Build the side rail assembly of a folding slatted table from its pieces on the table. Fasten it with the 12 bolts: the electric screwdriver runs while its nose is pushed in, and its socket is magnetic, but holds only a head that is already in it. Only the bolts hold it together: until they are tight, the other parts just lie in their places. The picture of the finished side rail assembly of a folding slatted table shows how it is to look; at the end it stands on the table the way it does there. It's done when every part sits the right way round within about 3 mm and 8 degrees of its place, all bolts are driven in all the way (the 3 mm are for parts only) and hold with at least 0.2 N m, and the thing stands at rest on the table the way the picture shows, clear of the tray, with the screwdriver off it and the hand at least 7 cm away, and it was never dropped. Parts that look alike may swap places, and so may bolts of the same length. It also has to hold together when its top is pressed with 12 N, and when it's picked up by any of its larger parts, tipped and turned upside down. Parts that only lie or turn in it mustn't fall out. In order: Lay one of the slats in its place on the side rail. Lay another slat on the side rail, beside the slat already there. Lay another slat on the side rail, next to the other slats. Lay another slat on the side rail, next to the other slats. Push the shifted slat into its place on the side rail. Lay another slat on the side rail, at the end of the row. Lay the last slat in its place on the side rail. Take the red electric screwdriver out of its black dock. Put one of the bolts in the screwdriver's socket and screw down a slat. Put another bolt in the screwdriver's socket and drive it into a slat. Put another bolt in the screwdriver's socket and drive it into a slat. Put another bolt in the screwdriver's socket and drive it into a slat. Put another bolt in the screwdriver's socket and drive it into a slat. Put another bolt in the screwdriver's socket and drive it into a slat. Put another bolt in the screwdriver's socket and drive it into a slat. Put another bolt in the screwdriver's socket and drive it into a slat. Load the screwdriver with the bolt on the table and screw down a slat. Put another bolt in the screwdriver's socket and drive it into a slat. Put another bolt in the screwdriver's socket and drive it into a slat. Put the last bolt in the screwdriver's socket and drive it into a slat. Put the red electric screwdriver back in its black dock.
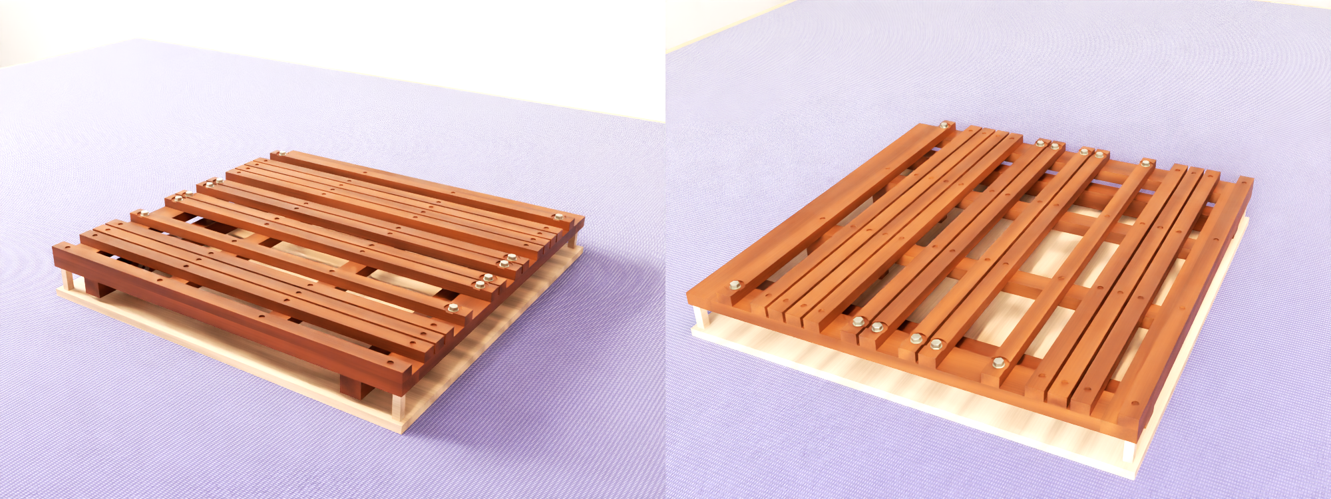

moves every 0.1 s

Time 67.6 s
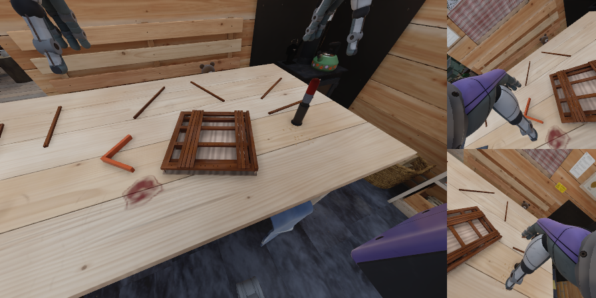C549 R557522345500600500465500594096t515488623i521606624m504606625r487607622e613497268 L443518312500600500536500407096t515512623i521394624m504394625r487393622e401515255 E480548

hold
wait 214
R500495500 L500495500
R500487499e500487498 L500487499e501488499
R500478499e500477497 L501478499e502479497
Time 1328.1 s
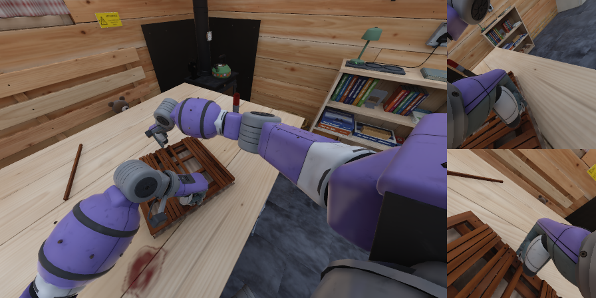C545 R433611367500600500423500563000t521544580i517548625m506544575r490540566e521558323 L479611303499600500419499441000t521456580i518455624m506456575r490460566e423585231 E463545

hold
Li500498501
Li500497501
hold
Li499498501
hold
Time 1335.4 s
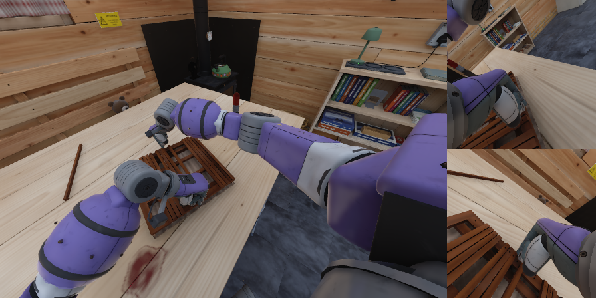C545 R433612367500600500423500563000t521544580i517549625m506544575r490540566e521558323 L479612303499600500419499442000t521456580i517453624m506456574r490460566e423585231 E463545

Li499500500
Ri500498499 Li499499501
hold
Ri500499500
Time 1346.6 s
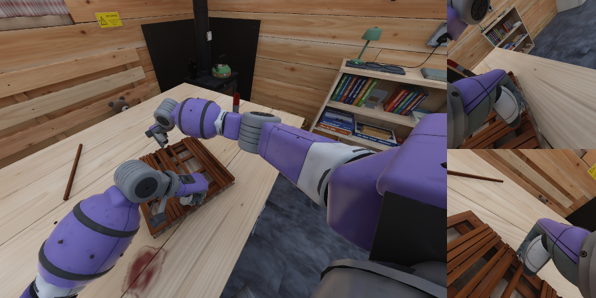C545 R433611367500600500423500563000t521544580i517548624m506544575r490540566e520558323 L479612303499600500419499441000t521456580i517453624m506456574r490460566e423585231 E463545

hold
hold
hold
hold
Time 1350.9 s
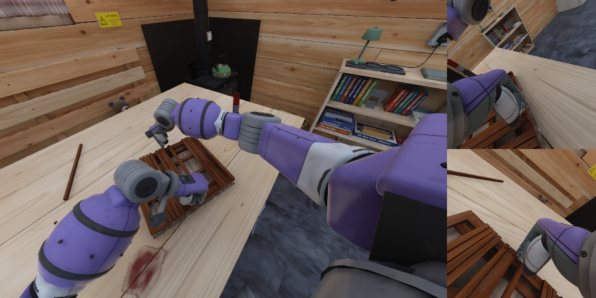C545 R433612367500600500423500563000t521544580i517548625m506544575r490540566e521558323 L479611303499600500419499441000t521456580i517452625m506456574r490460566e423585231 E463545

hold
R499501500 L500501500
R498502501 L500503500
R498502502 L500504500
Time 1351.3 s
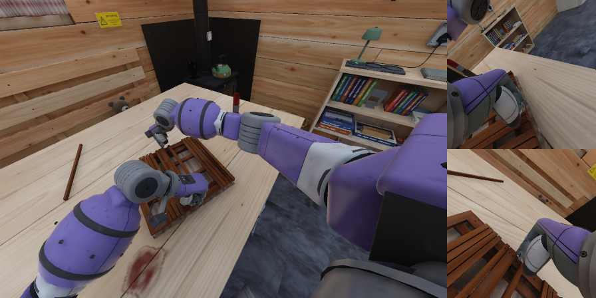C545 R432612367500600500423500563000t521544580i517548625m506544575r490540566e520558323 L479612303499600500419499441000t521456580i518454624m506456574r490460566e423585231 E463545

R497501503 L500503500
R497501503 L500502499
R497502503 L501501497
R498502503 L502500497
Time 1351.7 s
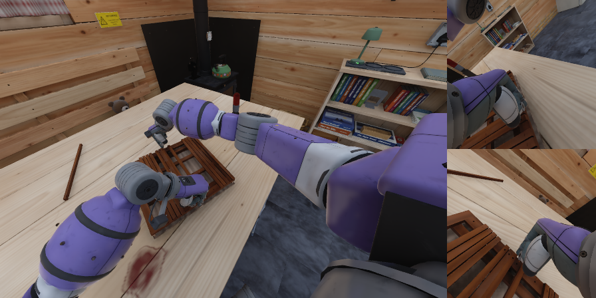C545 R431613368500600500423500563000t521544580i517548624m506544575r490540566e518558322 L479613303499600500419499441000t521456580i518454624m506456574r490460566e423586230 E463545

R498501503 L502499497
hold
R499499501
hold
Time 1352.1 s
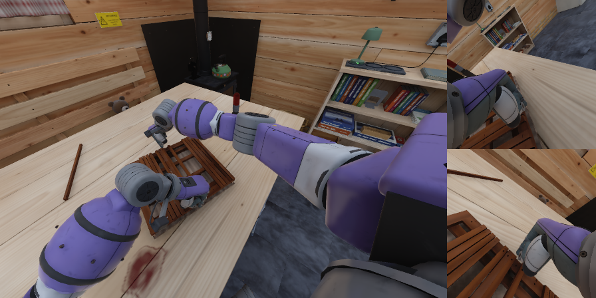C545 R431613369500600500423500563000t521544580i517548624m506544575r490540566e517558322 L480613302499600500419499441000t521456580i518454624m506456574r490460566e423586230 E463545

R500500500
hold
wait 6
R500500500502501502500
R501500499505503505500
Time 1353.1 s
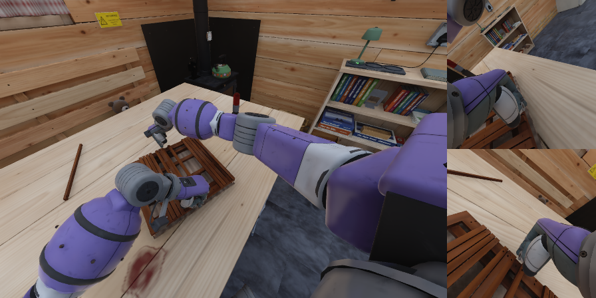C545 R431613369499600501423498564000t521544580i517548624m506544575r490540566e518558322 L480613302499600500419499441000t521456580i518454624m506456574r490460566e423586230 E463545

R501501498507503507500
R502500498508503508500
R501500498507504508500
R501500499507504509500
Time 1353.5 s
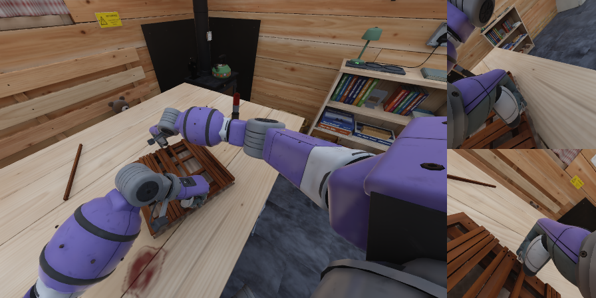C545 R431613369489599512427484567000t521544580i517548624m506544575r490540566e525563322 L480613302499600500419499441000t521456580i518454624m506456574r490460566e423586230 E463545

R501501498507503509500e515510498
R502501498507503508500
R501501499505502505500
R501500500
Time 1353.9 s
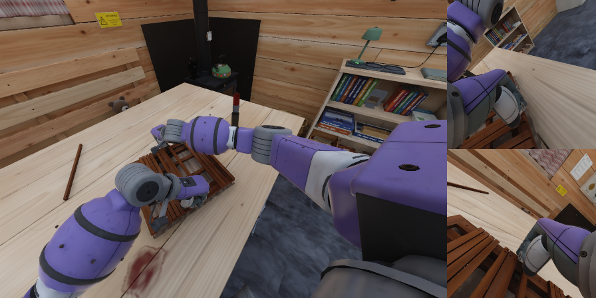C545 R431613368479595522433470568000t521544580i517548624m506544575r490540566e530567321 L480613302499600500419499441000t521456580i518454624m506456574r490460566e423586230 E463545

hold
hold
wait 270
R500501499
R500501497 L499499499
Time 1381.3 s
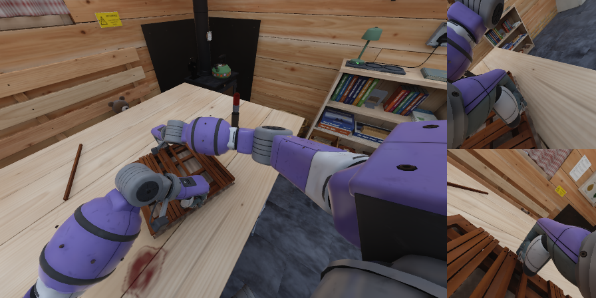C545 R431613368479595522433469567000t521544580i517548624m506544575r490540566e530567321 L480613302499600500419499441000t521456580i518454624m506456574r490460566e423586230 E463545

R500501496 L498498499
R500500497 L498498499
R500500498
hold
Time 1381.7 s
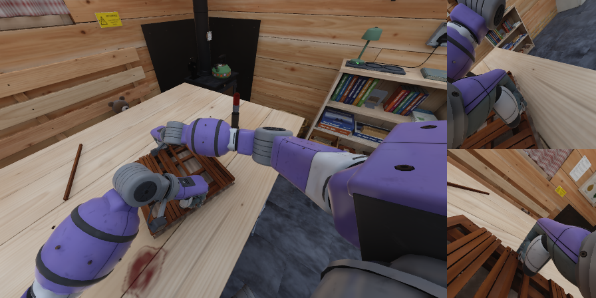C545 R431613367479595522433469567000t521544580i517548624m506544575r490540566e530567320 L479612302499600500419499441000t521456580i518454624m506456574r490460566e422586229 E463545

L500500500
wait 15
R501500499 L499500501
L498500501
R501500499 L498499502
R501500498
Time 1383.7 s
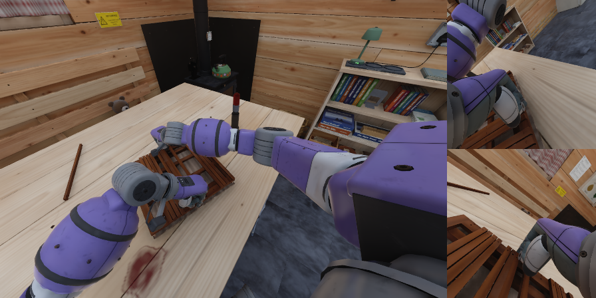C545 R431613366479595522433469567000t521544580i517548624m506544575r490540566e531567320 L479612302499600500419499441000t521456580i518454624m506456574r490460566e422585229 E463545

L500500502
R502500499
R502500499 L499500501
hold
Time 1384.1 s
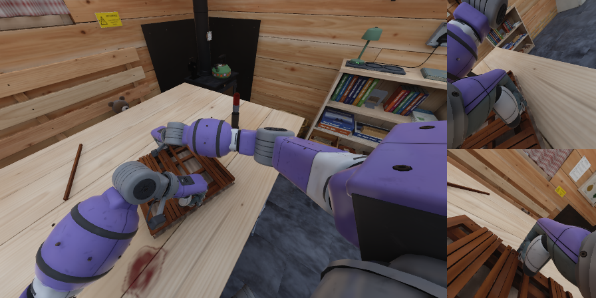C545 R432613366479595522433469567000t521544580i517548625m506544575r490540566e532568320 L479612303499600500419499442000t521456580i518454624m506456575r490460566e422585230 E463545

R501501499
hold
Ri500499500
hold
R500501500
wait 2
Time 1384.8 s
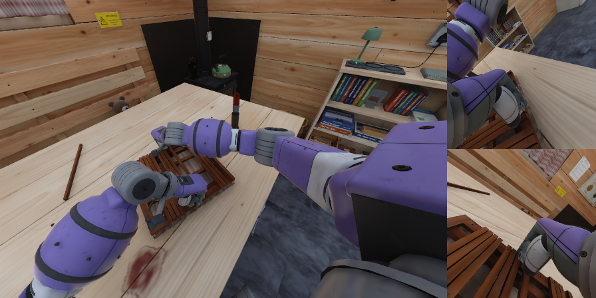C545 R432613366479595522433469567000t521544580i517548625m506544575r490540566e532568320 L478612303499600500419499441000t521456580i518454624m506456574r490460566e422585230 E463545

hold
hold
Li499498501
hold
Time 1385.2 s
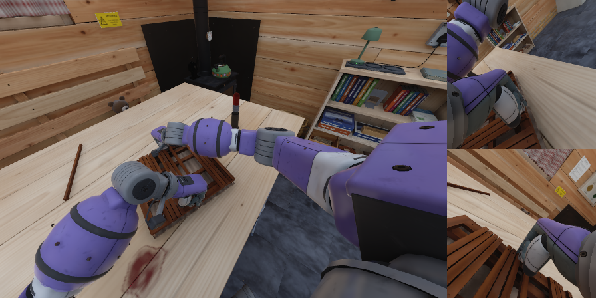C545 R432613366479595522433469567000t521544580i517548625m506544575r490540566e532568321 L478612303499600500419499441000t521456580i518453624m506456574r490460566e422585230 E463545

hold
hold
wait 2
Li500501500
Li500500501
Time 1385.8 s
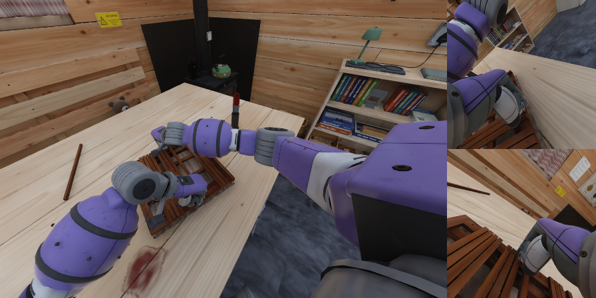C545 R432613366479595522433469567000t521544580i517548625m506544575r490540566e532568321 L478612303499600500419499441000t521456580i517452624m506456574r490460566e422585230 E463545

R500501500
R500500500 L500499501
R500499500 Li500501500
L500499500i500500501
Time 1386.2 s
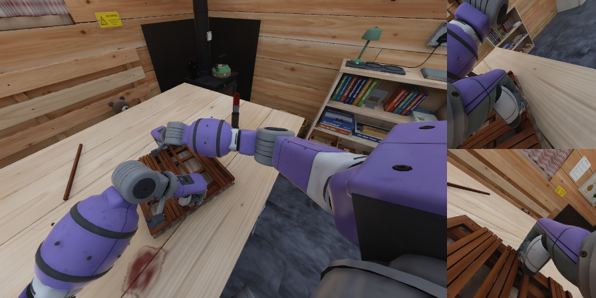C545 R432612366479595522433470567000t521544580i517549625m506544575r490540566e532568320 L479611303499600500419499441000t521456580i517453624m506456574r490460566e422585230 E463545

R500498500 L500499500i500501500
R501498500 Li500499500
R501498501 L501498501
R501498501 L501498501
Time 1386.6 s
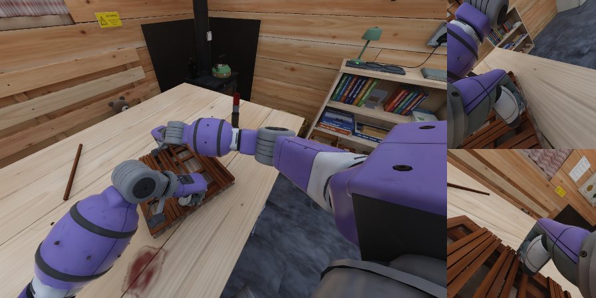C545 R432612366479595522433470567000t521544580i517548625m506544575r490540566e532567321 L479611303499600500419499441000t521456580i518455624m506456574r490460566e422585230 E463545

Li499498501
R500499501 Li499498501
Li499497501
Li499497501
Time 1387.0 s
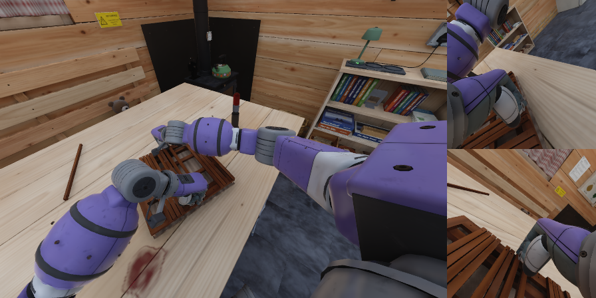C545 R432612366479595522433470567000t521544580i517548624m506544575r490540566e532567321 L479611303499600500419499441000t521456580i517453624m506456574r490460566e422585231 E463545

hold
hold
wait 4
Li500501500
hold
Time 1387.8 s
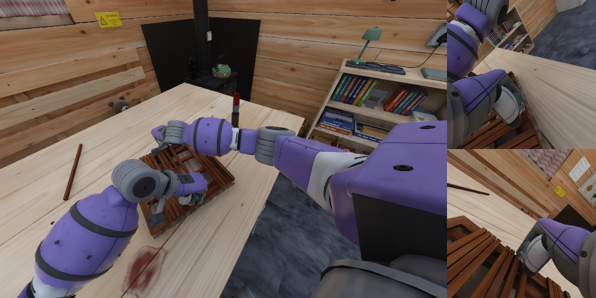C545 R432612366479595522433469567000t521544580i517548624m506544575r490540566e532567321 L479611303499600500419499441000t521456580i517451625m506456574r490460566e422585231 E463545

hold
hold
hold
hold
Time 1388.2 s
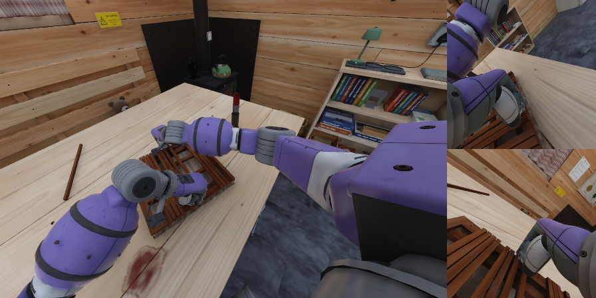C545 R432612366479595522433469567000t521544580i517547624m506544575r490540566e532567321 L479611303499600500419499441000t521456580i517452625m506456574r490460566e422585231 E463545

Li500501500
hold
hold
Li500499500
hold
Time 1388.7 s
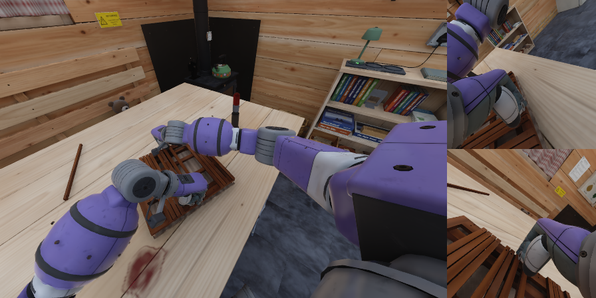C545 R432612366479595522433469567000t521544580i517547624m506544575r490540566e532567321 L479611303499600500419499441000t521456580i517454624m506456574r490460566e422585231 E463545

Ri500502501
Ri500501500 Li500498501
hold
hold
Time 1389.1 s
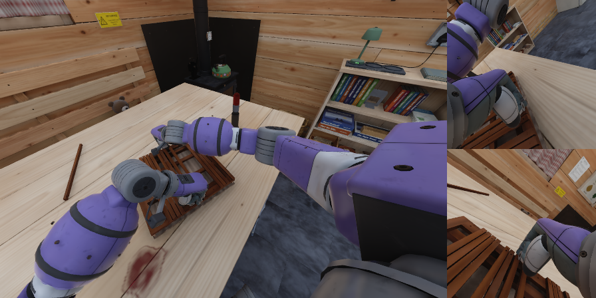C545 R432611366479595522433469567000t521544580i517548624m506544575r490540566e532567321 L479611303499600500419499441000t521456580i518454624m506456575r490460566e422585231 E463545

Ri500499500
hold
Ri500498499
Ri500499500
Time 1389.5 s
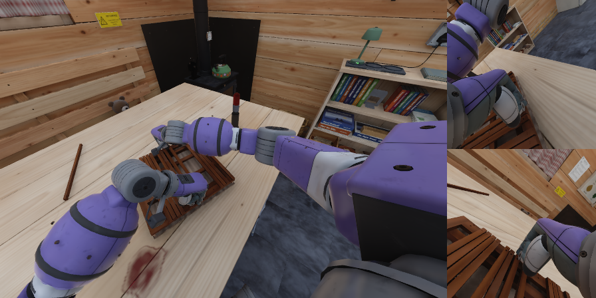C545 R432611366479595522433469567000t521544580i517547624m506544575r490540566e532567321 L479611303499600500419499441000t521456580i518453624m506456574r490460566e422585231 E463545

hold
Ri500499500
Ri500498500 Li499499500
Ri500499500
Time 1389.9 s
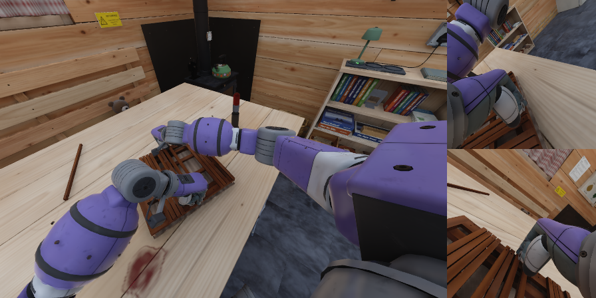C545 R432612366479595522433470567000t521544580i517548625m506544575r490540566e532567321 L479611303499600500419499441000t521456580i518453624m506456574r490460566e422585231 E463545

hold
hold
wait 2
Li499497501
hold
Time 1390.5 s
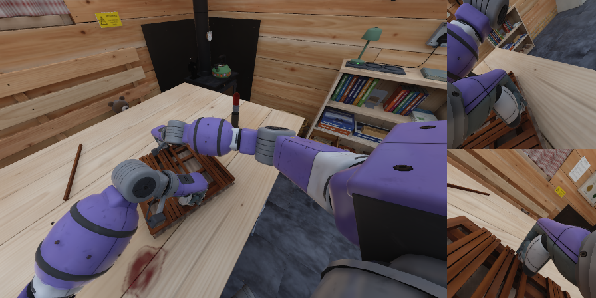C545 R432612366479595522433469567000t521544580i517549625m506544575r490540566e532567321 L479611303499600500419499441000t521456580i517454624m506456574r490460566e422585231 E463545

Li499496501
hold
Ri500498499 Li499497501
Li499496501
Ri500497499
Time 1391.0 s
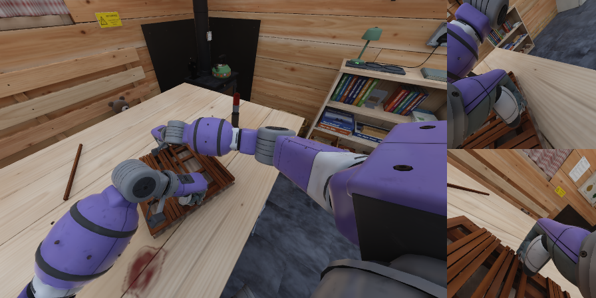C545 R432611366478595522433469567000t521544580i517548624m506544575r490540566e532567321 L479611303499600500419499441000t521456580i517452625m506456574r490460566e422585231 E463545

Ri500498500 Li500498500
Ri500500501 Li500499500
Li500499500
hold
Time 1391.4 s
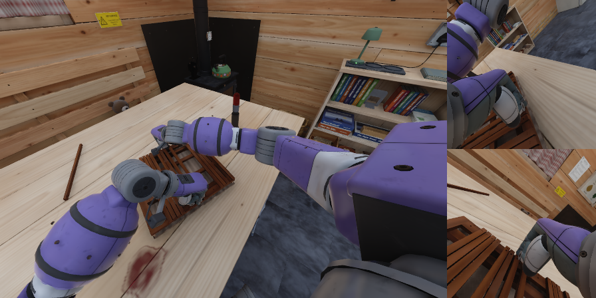C545 R432612366479595522433470567000t521544580i517547624m506544575r490540566e532567321 L479611303499600500419499441000t521456580i518455624m506456575r490460566e422585231 E463545

Ri500499500 Li500498501
Ri500499500 Li499496502
Ri500499500 Li500498501
Ri500501500 Li499498501
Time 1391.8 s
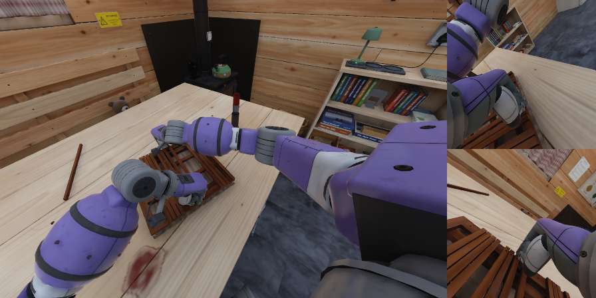C545 R432611366478595522433469567000t521544580i517547624m506544575r490540566e532567321 L479611303499600500419499441000t521456580i518453624m506456574r490460566e422585231 E463545

Ri500501500
hold
hold
Ri500502501
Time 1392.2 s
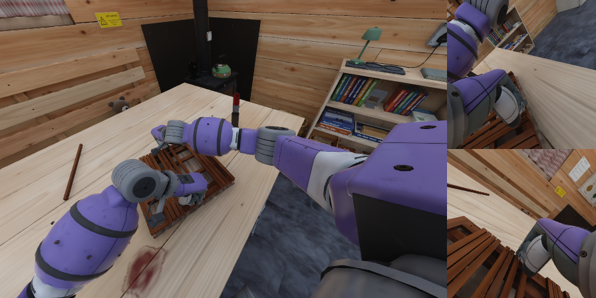C545 R432611366479595522433469567000t521544580i518544623m506544575r490540566e532567321 L479611303499600500419499441000t521456580i517453624m506456574r490460566e422585231 E463545

Ri500502501
Ri499504502
hold
Ri499503501
hold
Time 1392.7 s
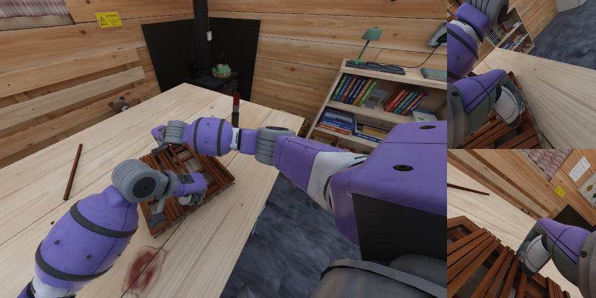C545 R432611366479595522433469567000t521544580i517546624m506544575r490540566e532567321 L479611303499600500419499441000t521456580i517453624m506456574r490460566e422585231 E463545

Ri499504501
hold
hold
Ri499503501
hold
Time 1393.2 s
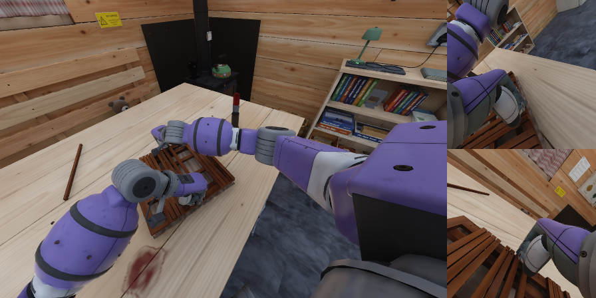C545 R432612366479595522433469567000t521544580i517548625m506544575r490540566e532567321 L479611303499600500419499441000t521456580i517453624m506456574r490460566e422585231 E463545

hold
Ri500501500
Ri500498499
hold
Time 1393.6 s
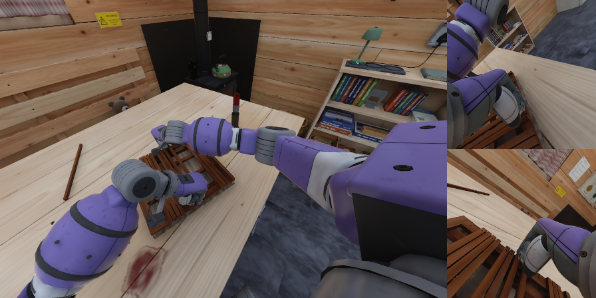C545 R432611366479595522433469567000t521544580i517549625m506544575r490540566e532567321 L479611303499600500419499441000t521456580i517453624m506456574r490460566e422585231 E463545

Ri500498499
Ri500497499
hold
hold
Ri500500501
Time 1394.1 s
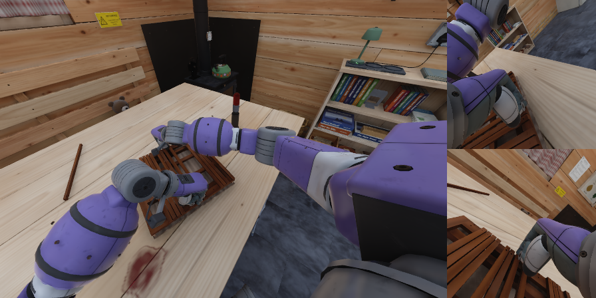C545 R432612366479595522433469567000t521544580i517547624m506544575r490540566e532567321 L479611303499600500419499441000t521456580i517453624m506456574r490460566e422585231 E463545

hold
Ri500499500
Ri500499500
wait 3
Ri500501500
Li500498501
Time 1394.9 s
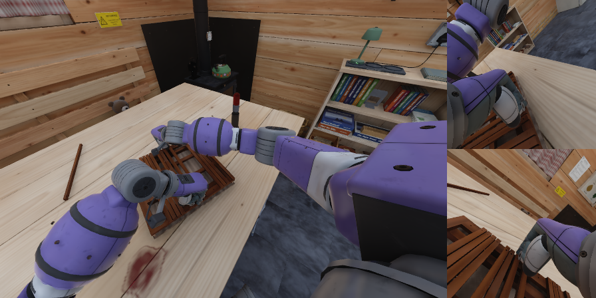C545 R432612366479595522433469567000t521544580i517547624m506544575r490540566e532567321 L479611303499600500419499441000t521456580i517453624m506456574r490460566e422585231 E463545

hold
Ri500502501 Li500497501
Ri499503501 Li500499500
Ri500502501 Li500501500
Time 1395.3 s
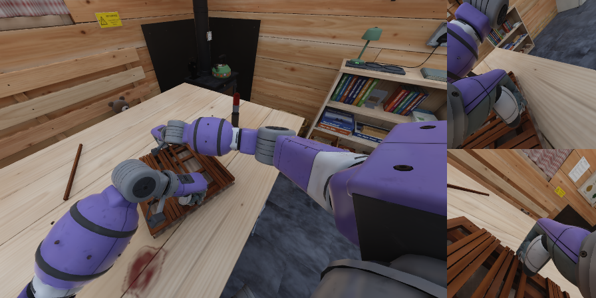C545 R432611366478595522433469567000t521544580i517547624m506544575r490540566e532567321 L479611303499600500419499441000t521456580i517451625m506456574r490460566e422585231 E463545

Ri500502500
Ri500501500
hold
Ri500499500
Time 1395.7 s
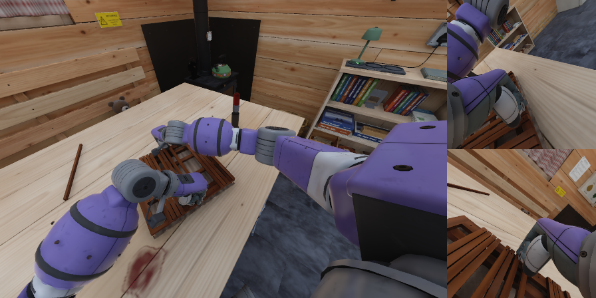C545 R432612366479595522433470567000t521544580i517548624m506544575r490540566e532567321 L479611303499600500419499441000t521456580i517452625m506456574r490460566e422585231 E463545

Ri500499500
Ri500498500
Ri500499500
hold
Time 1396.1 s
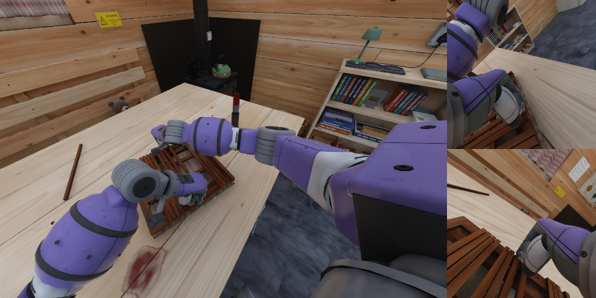C545 R432611366479595522433469567000t521544580i517547624m506544575r490540566e532567321 L479611303499600500419499441000t521456580i517452625m506456574r490460566e422585231 E463545

Ri500501500
hold
hold
Ri500502501
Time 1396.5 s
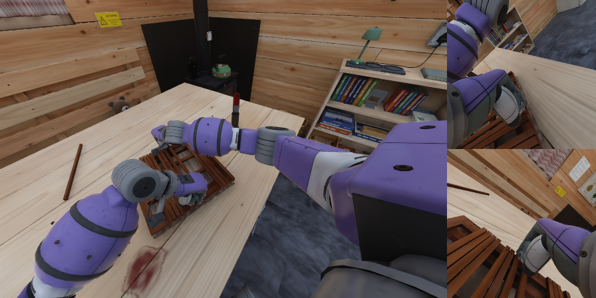C545 R432612366479595522433470567000t521544580i517549625m506544575r490540566e532567321 L479611303499600500419499441000t521456580i517452625m506456574r490460566e422585231 E463545

Ri499503501
Ri500501500
Ri500497499
hold
